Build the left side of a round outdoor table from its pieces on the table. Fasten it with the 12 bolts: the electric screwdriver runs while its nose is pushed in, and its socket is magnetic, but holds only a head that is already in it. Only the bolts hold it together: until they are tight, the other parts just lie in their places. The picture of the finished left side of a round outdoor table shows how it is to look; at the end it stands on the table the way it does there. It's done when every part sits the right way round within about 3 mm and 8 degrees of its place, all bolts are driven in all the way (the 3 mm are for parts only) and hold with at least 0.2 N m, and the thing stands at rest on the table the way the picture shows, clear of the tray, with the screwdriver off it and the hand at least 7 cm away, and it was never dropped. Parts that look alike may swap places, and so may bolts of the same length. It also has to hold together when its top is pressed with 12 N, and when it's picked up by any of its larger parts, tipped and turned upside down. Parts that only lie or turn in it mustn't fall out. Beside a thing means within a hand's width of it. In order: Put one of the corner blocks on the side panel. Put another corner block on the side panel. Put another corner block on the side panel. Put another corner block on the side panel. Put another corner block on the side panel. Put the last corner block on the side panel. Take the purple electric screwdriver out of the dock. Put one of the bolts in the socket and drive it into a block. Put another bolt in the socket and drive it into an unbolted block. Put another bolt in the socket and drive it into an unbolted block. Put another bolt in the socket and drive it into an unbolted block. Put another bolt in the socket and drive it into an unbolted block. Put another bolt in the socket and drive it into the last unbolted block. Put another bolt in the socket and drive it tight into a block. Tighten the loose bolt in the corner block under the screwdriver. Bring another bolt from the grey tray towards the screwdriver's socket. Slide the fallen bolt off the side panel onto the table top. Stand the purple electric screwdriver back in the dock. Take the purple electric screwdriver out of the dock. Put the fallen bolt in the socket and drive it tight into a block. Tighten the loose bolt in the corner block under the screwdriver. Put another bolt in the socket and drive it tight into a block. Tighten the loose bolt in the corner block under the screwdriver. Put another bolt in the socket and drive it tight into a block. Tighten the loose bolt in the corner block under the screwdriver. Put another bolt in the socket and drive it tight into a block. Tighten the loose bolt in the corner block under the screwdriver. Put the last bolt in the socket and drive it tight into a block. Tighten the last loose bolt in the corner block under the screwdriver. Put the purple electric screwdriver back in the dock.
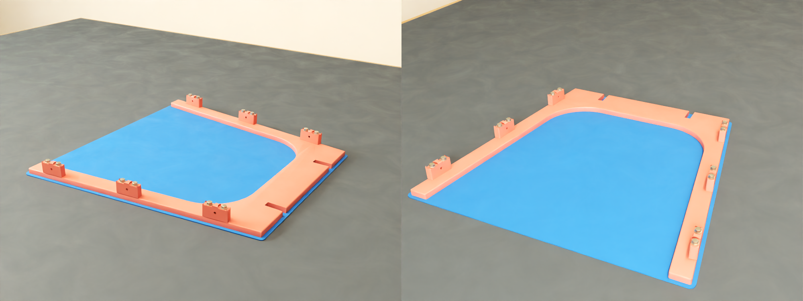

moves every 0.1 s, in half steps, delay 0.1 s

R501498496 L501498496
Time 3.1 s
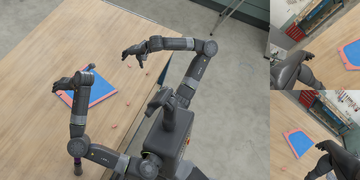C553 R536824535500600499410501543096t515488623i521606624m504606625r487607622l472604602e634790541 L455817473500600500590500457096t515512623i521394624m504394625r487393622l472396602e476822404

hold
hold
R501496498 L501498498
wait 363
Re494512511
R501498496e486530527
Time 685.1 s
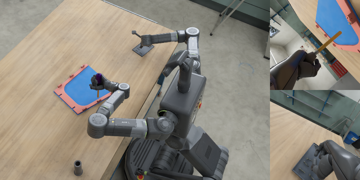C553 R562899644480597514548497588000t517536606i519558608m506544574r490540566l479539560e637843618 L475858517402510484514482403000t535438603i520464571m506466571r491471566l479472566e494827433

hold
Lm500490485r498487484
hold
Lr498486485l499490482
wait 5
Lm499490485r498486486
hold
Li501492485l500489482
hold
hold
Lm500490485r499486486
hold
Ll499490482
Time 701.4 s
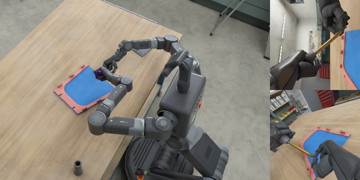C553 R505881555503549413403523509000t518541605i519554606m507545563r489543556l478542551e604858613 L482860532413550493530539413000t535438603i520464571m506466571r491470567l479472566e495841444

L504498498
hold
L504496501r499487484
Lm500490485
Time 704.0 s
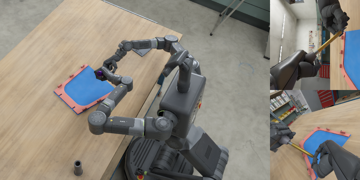C553 R505881555503548413403523509000t518541605i519554607m507545563r489543556l478542551e604858613 L482860532413549492530539413000t535438603i520464571m506466571r491470568l479472566e495841445

Rt500498500i500502500 Li502492484
Rt500497500i500503500
Rt500496500i499504500
Rt500496500i499504500m500499503r500499502l500499502
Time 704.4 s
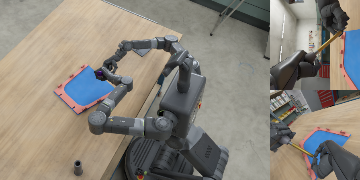C553 R505881555503549413403523509000t518538605i519556607m507545563r489543556l478542551e604858613 L482860532413549492530539413000t535438603i520465571m506466571r491470568l479472566e495841445

Rt500496501m500500506r500498504
Ri500502501m500500506r500498507l501498506 Lr498487484
Rm500500506l501499503 Lm500490485
Rm500500502l501497504
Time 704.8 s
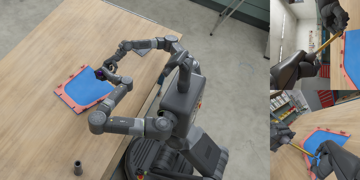C553 R505881555503549413403523509003t518534606i518560607m507545569r490541561l478540555e604858613 L482860532413549492530539413000t535438603i520465571m506466571r491470567l479472566e495841445

Rm500500502r500500502l501499503
Rm500499504r500500502 Ll498490483
Li501492485
Rr500500502l500500501 Ll499490483
Rl500500501
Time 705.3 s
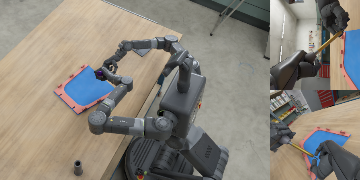C553 R505881555503549413403523509003t518534606i518560608m507543574r490541565l479539559e604858613 L482860532413549492530539413000t535438603i520465571m506466571r491470567l479472566e495841445

Rr500499501
Lr499487484
hold
Ll499489482
hold
hold
hold
hold
Lm499490485
Lr498488483
Ll500489482
hold
hold
Lm500490485
hold
Lr499486485
Ll499490482
Lm501490485r499486486
hold
Lr498486486
Li502492485
hold
hold
Lr498486486
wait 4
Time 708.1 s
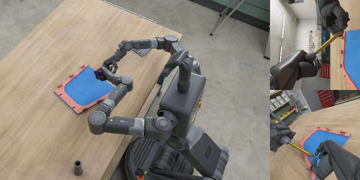C553 R505881555503549413403523509003t518534606i518560608m507543574r490540566l479539559e604858613 L482860532413549492530539413000t535438603i520464571m506466571r491471566l479472566e495841445

Lr498486487
Li501492485m500490485
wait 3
R502498501 L501494496
R504500511 L499486489r499487485
R511502527501506498500t500501501 L492476481500502500500
R525502546507518495500t500503499i500496498m500500499r500500499l500500499e540476514 L475470477496502502500
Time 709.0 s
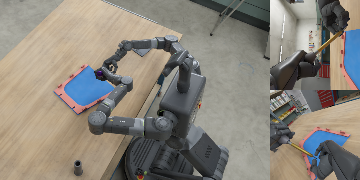C553 R505881556503549413403523509003t518534606i518560608m507543574r490540566l479539559e605858613 L482859532413549492530539413000t535438603i520464571m506466571r491470568l479472566e495841444

R538502562512530489500t500508496i501492496m500500497r500500497l500500498 L453470482488502506500
R552500576517544483500t501512494i502488494l501500497 L426476499480504509500
R561502583519552480500i502491496m500500497r500500497 L406490514473508511500e499472486
R564500586522556479500t499495503i499505504m500500499r500500499l501500500 L396496523470508514500
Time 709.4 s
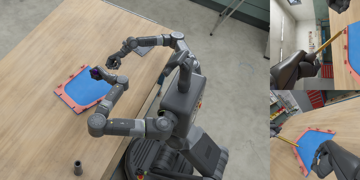C553 R511882568491555417408528529000t518540603i519553604m507543572r490540564l479539558e616852617 L473854529411545490527533410000t535438603i520464571m506466571r491470568l479472566e494836438

R564498583521556478500t499495503m500500502r500500502l500500502 L393498524470508514500e499476507
R562496582522558476500m500500503 L393500526470510514500
R561496583522558476500 L393500526470510514500r499487484
R559500579522558476500r500500501l500500501 L396502526470510514500e502484533
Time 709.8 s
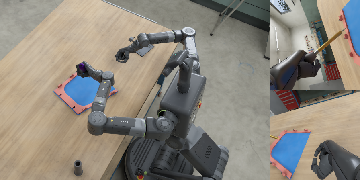C553 R523884586471569434432534565000t517537606i519558608m507543573r490540565l479539558e632843619 L451854534407533486520516403000t535438603i520464571m506466571r491470568l479472566e494832439

R561502581522558476500 L396502526470510514500
R561504578522556476500 L396500526470510514500
R559504579521556478500 L400502524471510513500e508494553
R556504580522558476500 L413506522474508513500r498487484
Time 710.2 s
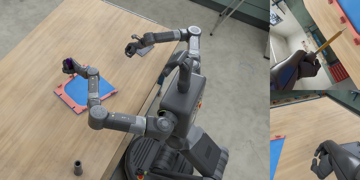C553 R533885602461581455463531588000t517536606i518558608m507543574r490540566l479539559e639840618 L433855539403522485515499401000t535438603i520464571m506466571r491470567l479472566e495829447

R556504580522558476500 L432514517481506510500
R556504577522558476500 L458526510488506506500
R557504575522558476500 L476526504493504502500
R557506575522558476500 L493520499
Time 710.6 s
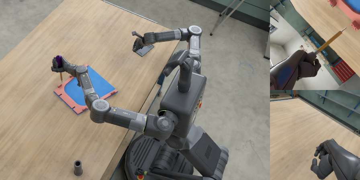C553 R546886621463592486509518598000t517536606i518558608m507543574r490540566l479539559e639839618 L416857544401511487511483402000t535438603i520464571m506466571r491471566l479472565e496831456

R553516571519554477500 L498514499
R542530563516546480500e468510505 Ll500489483
R530542545513534484500 L503502497e499498504
R515544523508518491500 Lr498486486
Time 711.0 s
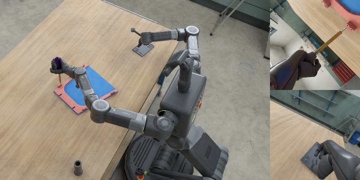C553 R556889635474596508542504591000t517536606i518558608m507543574r490540566l479539559e635840619 L414861544401510488510482402000t535438603i520464571m506466571r491471566l479472565e497833457

R506538505
R504528498 Lm499490485
R501514498
R500506497
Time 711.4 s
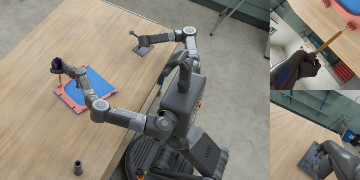C553 R559897640481597515552497586000t517536606i518558608m507543574r490540566l479539559e632842619 L414861544401510488510482402000t535438603i520464571m506466571r491471566l479472565e496832457

R500502497 Lm500490485l499489483
R501500498 Li502492486
hold
hold
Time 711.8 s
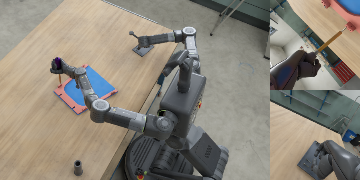C553 R559899641481597515552497586000t517536606i518558608m507543574r490540566l479539559e632843619 L414861544401510488510482402000t535438603i520464571m505466571r491471566l479472565e496833457

hold
Lr499486487
hold
hold
Lt499497499m501490485
hold
hold
Li501492485
Lr498487486
hold
hold
Lm500490484
hold
Ll499489484
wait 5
Li502493484
hold
Lm500490484
hold
Ll499490483
hold
hold
hold
L501498498503500500500
L502500501
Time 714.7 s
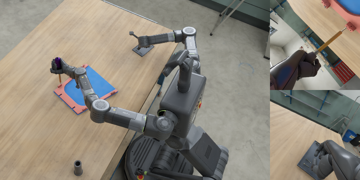C553 R559899641481597515552497586000t517536606i518558608m507543574r490540566l479539559e632843619 L414861544401510488510482402000t536437603i520464571m505465571r491470567l479471566e496833457

L503502500
L501502498500500500500
L501502496
L501504496
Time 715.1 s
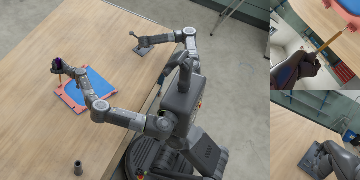C553 R559899641481597515552497586000t517536606i518558608m507543574r490540566l479539559e632843619 L414862545401510488510483402000t536437603i520464571m505465571r491470567l479471566e497834457

L501504496
L501504496
L503502497
L503502497
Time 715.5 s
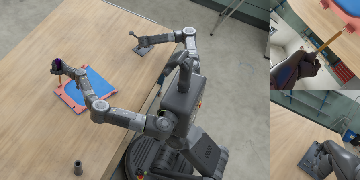C553 R559899641481597515552497586000t517536606i518558608m507543574r490540566l479539559e632843619 L414864544401510488510483402000t536437603i520464571m505465571r491470567l479471566e497835457

L503502497
L503504497l500489482
L503502497
L500502497i501493484
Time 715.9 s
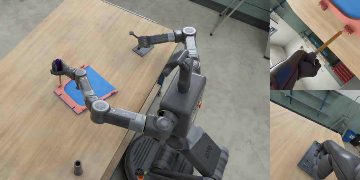C553 R559899641481597515552497586000t517536606i518558608m507543574r490540566l479539559e632843619 L415865544401509488510483402000t536437603i520464571m505465571r491470567l479471566e497835457

L500502497
L501504498
hold
L503500497
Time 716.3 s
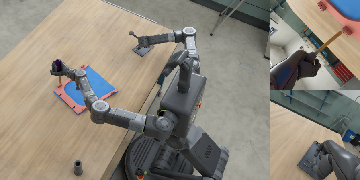C553 R559899641481597515552497586000t517536606i518558608m507543574r490540566l479539559e632843619 L414866544401509488511483402000t535437603i520464571m505465571r491470567l479471565e497836458

L503502497
hold
L500504497
L501496498
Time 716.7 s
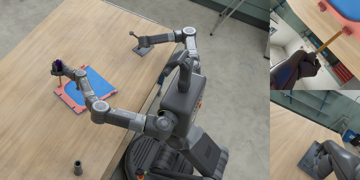C553 R559899641481597515552497586000t517536606i518558608m507543574r490540566l479539559e632843619 L414866544401510488511483402000t535437603i520464571m505465571r491470567l479471565e497836458

hold
hold
Ll499490483
Lr498486487
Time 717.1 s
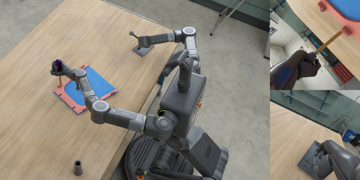C553 R559899641481597515552497586000t517536606i518558608m507543574r490540566l479539559e632843619 L414866545401510488510483402000t535437603i520464571m505465571r491470567l479471565e497836458

hold
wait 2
L501500496500500500500
L499504494500500503500
L499506494
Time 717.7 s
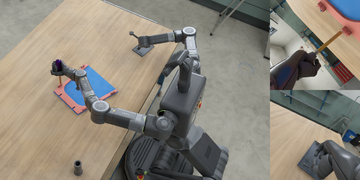C553 R559899641481597515552497586000t517536606i518558608m507543574r490540566l479539559e632843619 L414866545401509488510483402000t535437603i520464571m505465571r491470567l479472565e497836458

L498508493
L497508495
hold
L498508496
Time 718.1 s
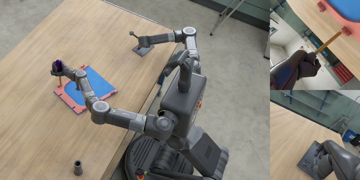C553 R559899641481597515552497586000t517536606i518558608m507543574r490540566l479539559e632843619 L414867544401509488511483402000t535437603i520464571m505465571r491470567l479472565e497837458

Li502493483r498487486
L499506494m500490483
hold
Ll500489483
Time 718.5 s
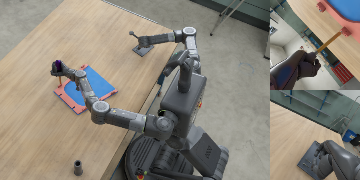C553 R559899641481597515552497586000t517536606i518558608m507543574r490540566l479539559e632843619 L414867544401510488510483402000t536437603i520464571m505465571r491470567l479472565e497837458

L501504496i502493484
hold
L504504495
L503504497
